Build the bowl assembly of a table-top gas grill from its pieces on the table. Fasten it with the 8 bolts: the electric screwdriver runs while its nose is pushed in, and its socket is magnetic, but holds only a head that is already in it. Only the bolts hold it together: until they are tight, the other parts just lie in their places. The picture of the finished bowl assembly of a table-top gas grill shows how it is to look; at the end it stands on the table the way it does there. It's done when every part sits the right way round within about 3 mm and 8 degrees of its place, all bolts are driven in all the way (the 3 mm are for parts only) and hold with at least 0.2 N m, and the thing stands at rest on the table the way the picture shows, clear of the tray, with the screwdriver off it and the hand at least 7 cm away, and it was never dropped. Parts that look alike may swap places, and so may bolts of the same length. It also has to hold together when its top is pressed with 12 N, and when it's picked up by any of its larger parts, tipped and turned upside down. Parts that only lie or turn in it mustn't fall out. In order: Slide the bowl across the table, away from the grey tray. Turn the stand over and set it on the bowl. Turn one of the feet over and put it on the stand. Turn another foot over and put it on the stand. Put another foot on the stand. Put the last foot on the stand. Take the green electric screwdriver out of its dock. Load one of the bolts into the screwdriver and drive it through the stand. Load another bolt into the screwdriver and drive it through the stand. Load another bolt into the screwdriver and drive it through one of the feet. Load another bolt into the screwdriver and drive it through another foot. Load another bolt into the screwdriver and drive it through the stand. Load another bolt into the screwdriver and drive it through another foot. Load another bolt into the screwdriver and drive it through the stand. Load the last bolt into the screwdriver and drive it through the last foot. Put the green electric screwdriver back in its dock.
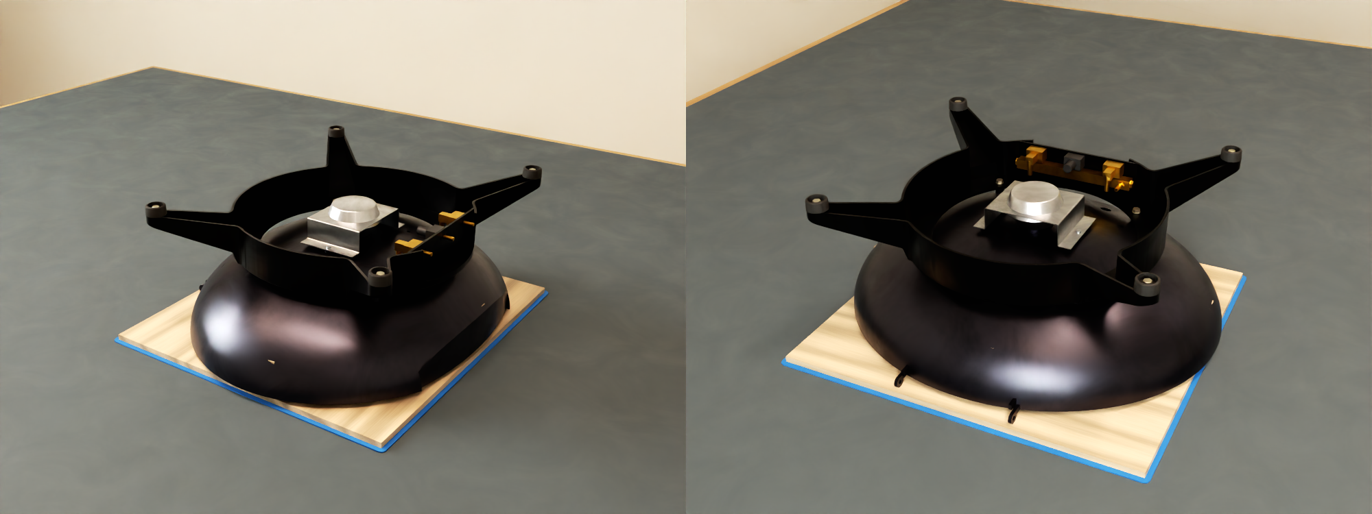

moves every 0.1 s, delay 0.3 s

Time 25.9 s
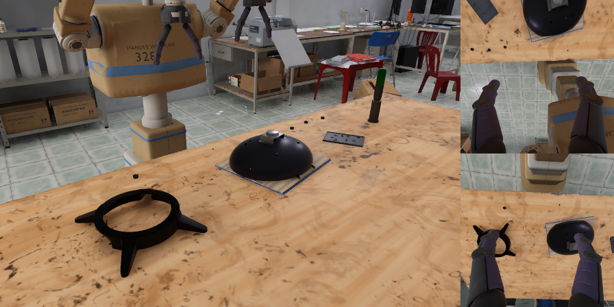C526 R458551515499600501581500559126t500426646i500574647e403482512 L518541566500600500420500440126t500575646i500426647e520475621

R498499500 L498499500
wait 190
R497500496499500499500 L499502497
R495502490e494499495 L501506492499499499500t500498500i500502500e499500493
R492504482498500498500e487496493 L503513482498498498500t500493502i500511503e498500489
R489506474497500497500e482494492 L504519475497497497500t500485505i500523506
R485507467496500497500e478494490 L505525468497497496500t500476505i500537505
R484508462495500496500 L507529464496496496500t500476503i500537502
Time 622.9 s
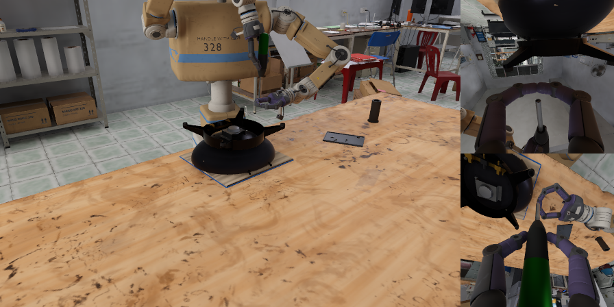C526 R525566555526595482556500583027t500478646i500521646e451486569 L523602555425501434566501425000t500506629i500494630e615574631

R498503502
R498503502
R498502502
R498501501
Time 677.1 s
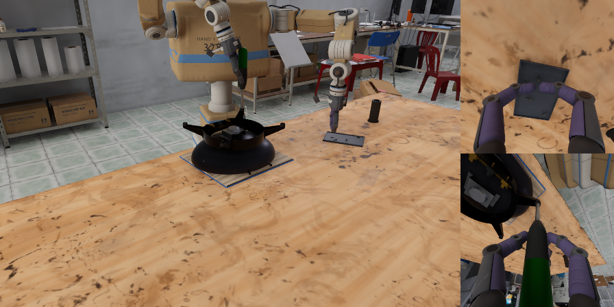C526 R508578560535593494515500599026t500478645i500521646e432489558 L597631559500600500516500599005t500511630i500490630e611535604

R498489501 L499504501
R499479500 L499503501
R499474500e494488509 L499501502
R499476501 Lt500501501i500499501
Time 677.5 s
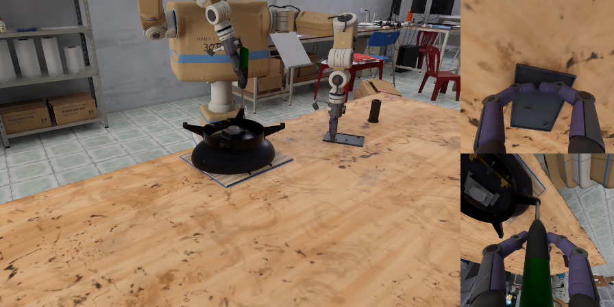C526 R508577560535594495515500599027t500478646i500521646e432489558 L597637559500600500516500599005t500511630i500490630e610539603

R499482501 L499500502
hold
R498495501
L499500501
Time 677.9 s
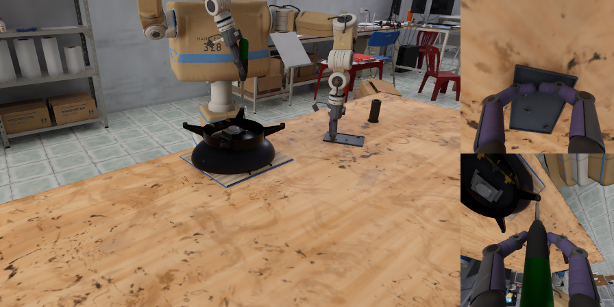C526 R508569560535593495515500599027t500478646i500521646e430484562 L597638559500600500516500599004t500511629i500490630e610540603

hold
Lt500502502i500498502
hold
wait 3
Lt500502502i500497502
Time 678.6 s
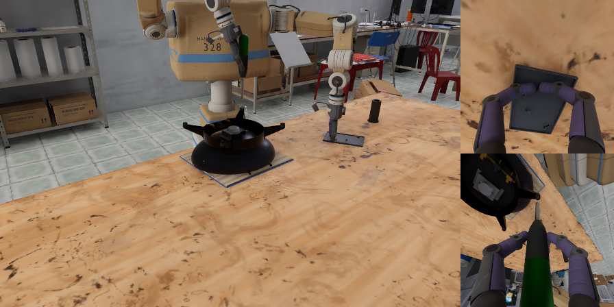C526 R508567560535593495515500599027t500478645i500521646e429484562 L597638559500600500516500599005t500511629i500490630e610540603

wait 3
Li500497503
Lt500501502i500498502
Lt500496501i500504501
hold
Lt500496500i500505500
Lt500501500i500501500
R499498501 Lt500498498i500504497
hold
Li500504498
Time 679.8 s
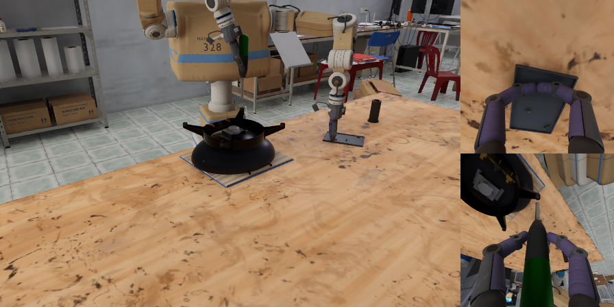C526 R508567560535593495515500599027t500478645i500521646e429484562 L597638559500600500516500599000t500507630i500493630e610540603

R499498501 Li500505498
Lt500497499i500506498
Li500507497
Lt500496498
Li500508496
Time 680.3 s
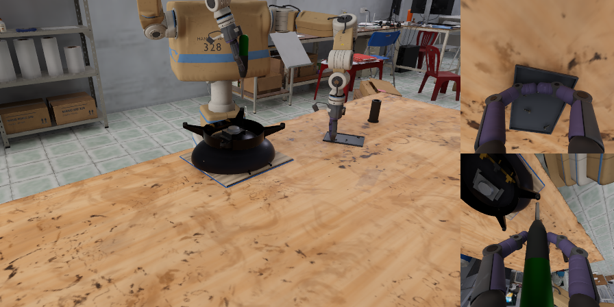C526 R508567560535593495515500599027t500478645i500521646e429484562 L597638559500600500516500599000t500507629i500493629e609540603

Ri500461479 Lt500495497i500509495
Lt500494497
Li500510494
hold
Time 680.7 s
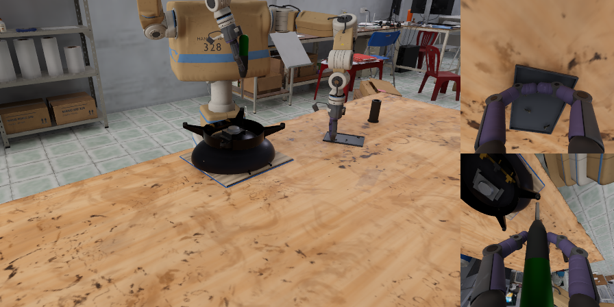C526 R508567560535593495515500599027t500478645i500521646e429484562 L597638559500600500516500599000t500507629i500493630e610540603

hold
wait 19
R501496500500501500500 L499499502
R505495499500502500500 L499497502
R511493497500504500500 L499494502
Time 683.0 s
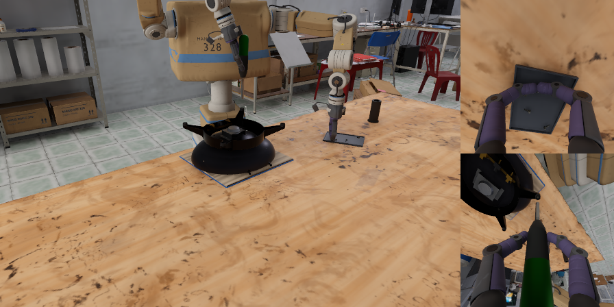C526 R508567560535593495515500599027t500478646i500521646e429484562 L597638559500600500516500599000t500507629i500493630e610540603

R516492496500506500500 L497489501499501500500t500494496
R520489495500507500500 L494485501497503501500
R522487495499507500500 L489482501495507503500
R521488496499507500500 L483481501491513505500
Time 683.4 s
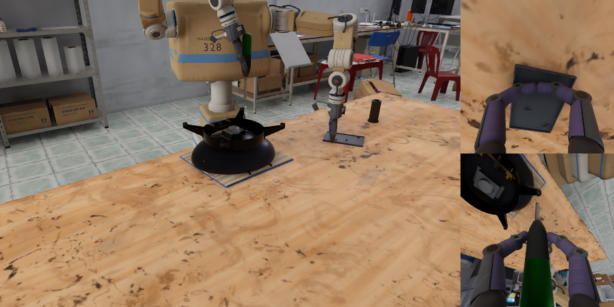C526 R512566559535594493519500598027t500478646i500521646e432483563 L597637559500600500517500599000t500507629i500493630e610539603

R517489496500506499500 L477482500487518506500
R511492497500505499500t500527488 L473485501484521506500
R506494498 L470486501482523506500
L468488501480524505500
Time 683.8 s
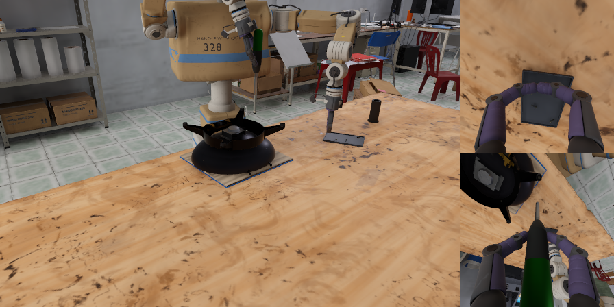C526 R521562557533594490529500596027t500478646i500521646e441483566 L592630559494599490529511595000t500507629i500493630e614536608

L468489501479523504500
L468490501479522503500
L468489500477522501500
L469490499477521500500
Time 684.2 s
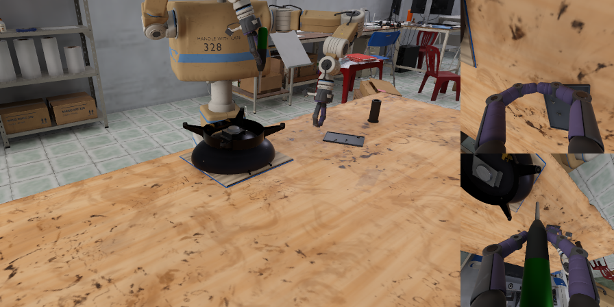C526 R524560556533594489532500595027t500478646i500521646e444483567 L581626558483594472553533579000t500507629i500494630e621536619

L468489499475521499500
L468490499475520498500
L467491500473518497500e502519513
L468491499473516496500
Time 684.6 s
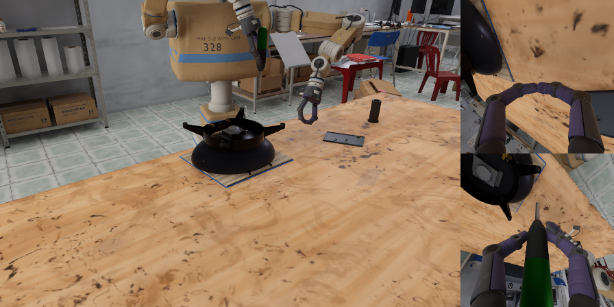C526 R523560556534594489532500595027t500478646i500521646e444483567 L567621557468581450573555541000t500507629i500494630e625541628

L468490499472515495500
L469491499472514494500
L469492499472513493500
L469491499471511492500
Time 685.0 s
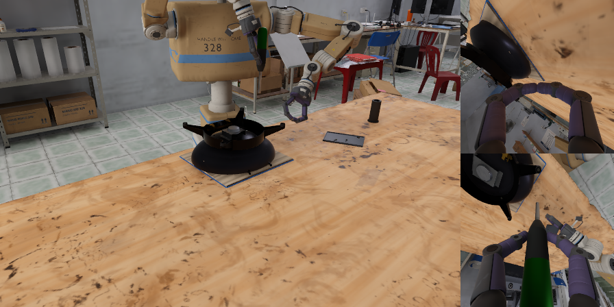C526 R523560556534594489532500595027t500478646i500521646e444483567 L553617556457561433581558500000t500507629i500494630e626548633

L468491499470509491500
L467491499470507491500
L467490499470506491500
L468488499471505491500e475533490
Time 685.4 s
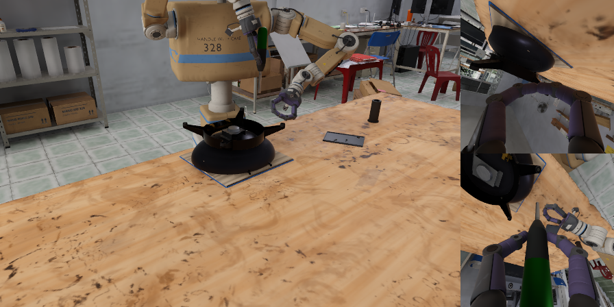C526 R523560556534594489532500595027t500478646i500521646e444483567 L541613555449538423584543466000t500507629i500494630e622561633

L471487500474503492500
L478486500480501494500
L485486501486501496500
L492487501492500498500
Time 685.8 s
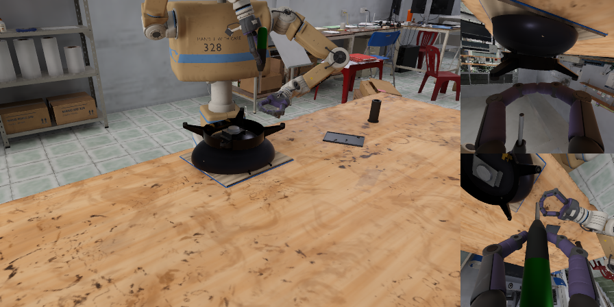C526 R523560556534594489532500595027t500478646i500521646e444483567 L528608555445512417583514447000t500507629i500494630e614575630

L496490501497500499500
L498493501
hold
hold
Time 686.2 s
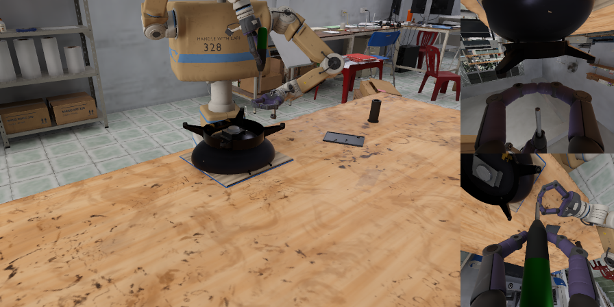C526 R523561556534594489532500595027t500478646i500521646e444483567 L523603555445500417583501445000t500507629i500494630e609581629

hold
hold
Lt500495497
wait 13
R499499501
R500504501
R500509501
R500513501
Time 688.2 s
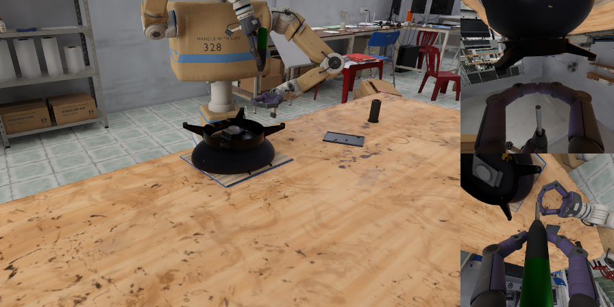C526 R523560556534594489532500595027t500478646i500521646e444483567 L523602555445500417583501445000t500507629i500494630e609580629

R499512502
R499510501
R499507501e504503499
R498505501
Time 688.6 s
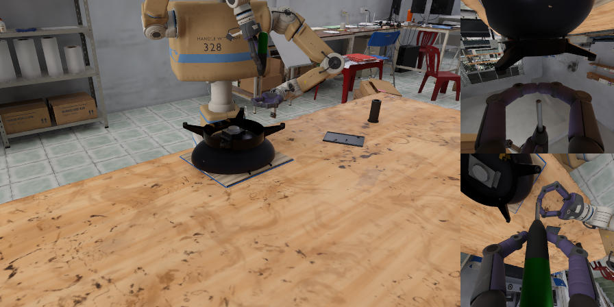C526 R524565556534594489532500595027t500478646i500521646e445485566 L523602555445500417583501445000t500507629i500494630e609580629

R498503501
R498502501
R498502501
R498502501
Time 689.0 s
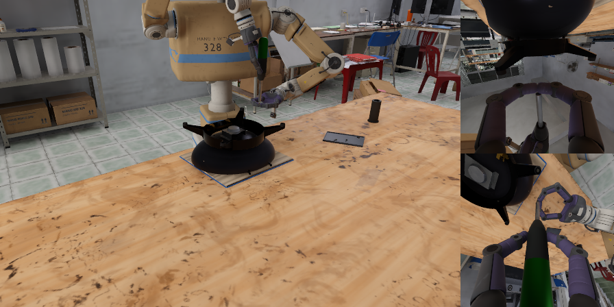C526 R524569556534594489532500595027t500478646i500521646e446486565 L523602555445500417583501445000t500507629i500494630e609580629

R498501501
hold
hold
hold
